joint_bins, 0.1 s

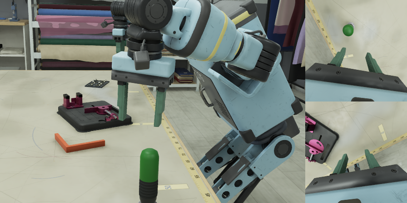R joints 145 71 -91 121 107 -103 71, 410 -341 222, -1 0 -100, -33 -95 1, 52. L joints 156 74 -104 58 -88 110 49, 456 666 258, 3 -6 -100, 91 -42 5, 62. Torso joints 328. Base. Camera 554 1347 488, -17 -95 -28, -99 17 4

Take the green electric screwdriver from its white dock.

128 128 128 128 128 128 128 121 127 124 127 113 122 127 125 143 128 128 128 128
